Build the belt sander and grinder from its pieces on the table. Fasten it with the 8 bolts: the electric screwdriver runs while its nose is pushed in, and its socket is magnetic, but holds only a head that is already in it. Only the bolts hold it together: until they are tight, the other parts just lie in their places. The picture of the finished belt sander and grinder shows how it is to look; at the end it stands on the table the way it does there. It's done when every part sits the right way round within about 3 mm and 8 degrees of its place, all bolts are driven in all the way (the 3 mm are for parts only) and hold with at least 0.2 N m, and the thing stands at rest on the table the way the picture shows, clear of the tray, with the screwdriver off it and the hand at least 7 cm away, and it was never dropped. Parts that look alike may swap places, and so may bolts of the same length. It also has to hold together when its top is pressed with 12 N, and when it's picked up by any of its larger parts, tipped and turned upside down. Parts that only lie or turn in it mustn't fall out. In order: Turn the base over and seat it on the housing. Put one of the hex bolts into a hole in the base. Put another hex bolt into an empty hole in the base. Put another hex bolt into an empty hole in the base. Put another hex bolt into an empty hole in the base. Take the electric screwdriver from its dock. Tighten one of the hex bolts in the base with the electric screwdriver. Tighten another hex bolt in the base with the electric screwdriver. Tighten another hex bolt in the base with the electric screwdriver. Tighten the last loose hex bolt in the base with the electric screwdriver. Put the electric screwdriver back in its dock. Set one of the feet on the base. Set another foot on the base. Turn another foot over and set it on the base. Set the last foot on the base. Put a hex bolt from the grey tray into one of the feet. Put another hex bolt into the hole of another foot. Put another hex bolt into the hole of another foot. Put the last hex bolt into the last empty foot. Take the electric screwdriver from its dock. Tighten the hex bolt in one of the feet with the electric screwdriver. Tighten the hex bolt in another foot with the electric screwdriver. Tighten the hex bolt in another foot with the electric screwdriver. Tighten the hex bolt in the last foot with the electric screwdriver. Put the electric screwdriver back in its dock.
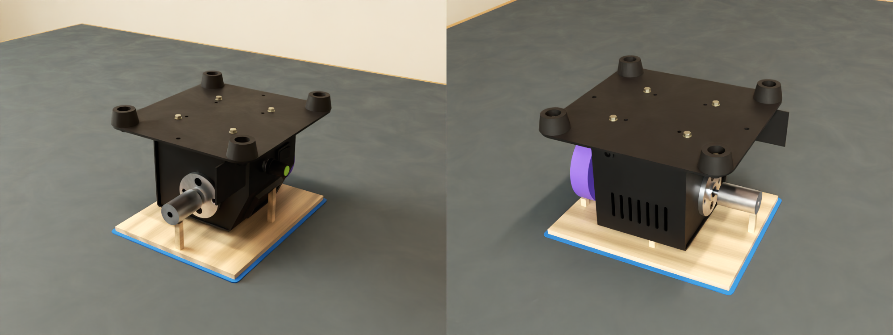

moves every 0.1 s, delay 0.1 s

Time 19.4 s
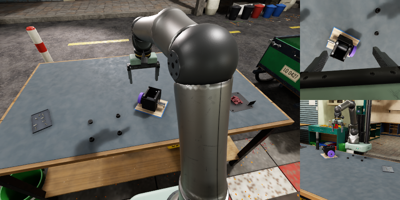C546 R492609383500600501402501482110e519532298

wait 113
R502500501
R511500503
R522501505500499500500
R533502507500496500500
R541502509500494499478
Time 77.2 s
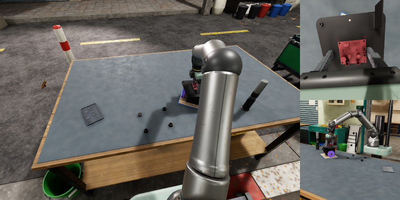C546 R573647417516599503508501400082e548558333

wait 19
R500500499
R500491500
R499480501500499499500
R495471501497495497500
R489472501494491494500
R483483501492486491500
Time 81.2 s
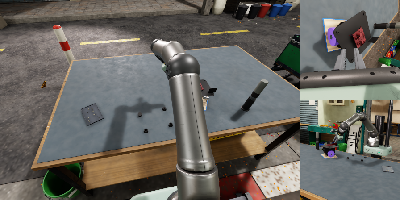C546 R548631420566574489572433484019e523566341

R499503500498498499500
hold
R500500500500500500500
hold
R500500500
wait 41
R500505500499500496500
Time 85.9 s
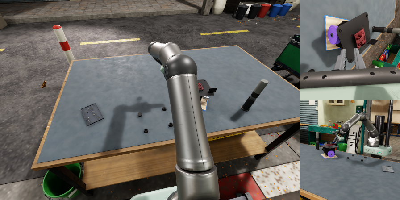C546 R548632420568573489572431489019e523566341

R501510499499500490500
R501513499498499483500
R502513499497499478500
R502513499496500475500
R503512498496500474500
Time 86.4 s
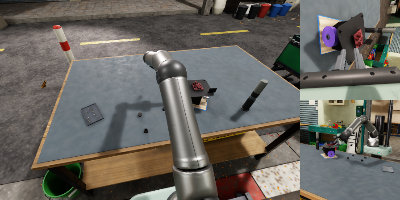C546 R548638420586550487549413492019e513578346

R501512499496499474500
R500513499496499475500
R504514498497499479500
R511514496498500484500
R518510495498500491500
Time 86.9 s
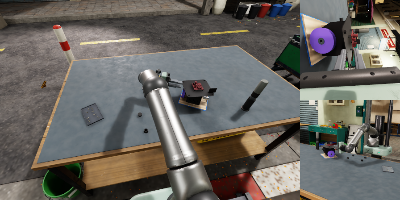C546 R550645419599507486507400499019e504597351

R522504496499500497500
R522500497
R518501498
R510500499
R503500500500500500481
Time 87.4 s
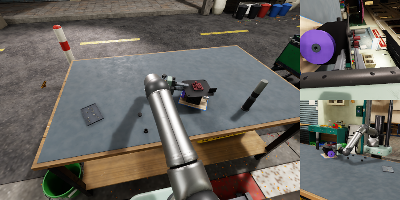C546 R561647417599501486501400500019e508595351

hold
hold
R500500500
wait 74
R500498500
R500496501
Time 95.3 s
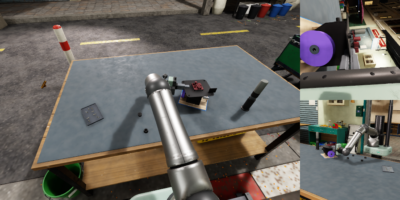C546 R561647417599501486501400500002e508595351

R499493500
R499490499501500499500
R500485499505500497500
R501481499509500496500
R499480499514500496500
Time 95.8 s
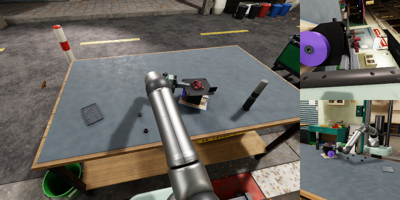C546 R561642417599502486501400495002e507591350

R498480499518500496500
R498480500521500496500
R499480500524500495500
R500478500527500494500
R500478500529500494500
